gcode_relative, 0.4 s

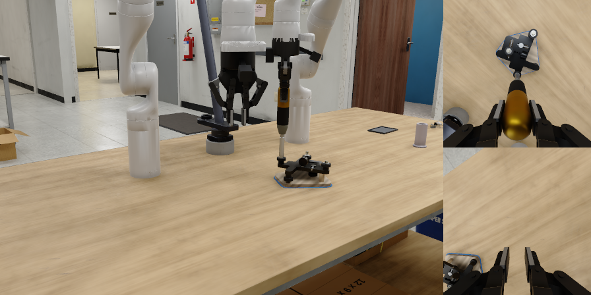R 461 -305 1001, 0 0 -100, -49 -87 0, 22. L 336 -34 1013, 0 0 -100, 71 -70 0, 33. Camera 1216 -934 1189, -76 59 -26, 61 79 0

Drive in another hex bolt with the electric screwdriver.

T2 G91 G1 X0.0 Y-0.3 Z3.9 A0.0 B0.0 C0.0 S0.3
